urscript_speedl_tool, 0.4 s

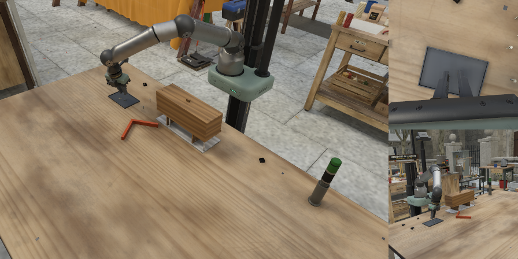R -320 811 1238, 13 95 27, 91 -1 -41, 16. Base. Camera 1620, 4 65 76, 100 -6 0

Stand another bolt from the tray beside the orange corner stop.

speedl(in_tool([-0.030, 0.024, -0.013, -0.23, 0.05, 0.77]), a=5)
rq_move(225)
set_base([0.000, 0.000, 0.000])
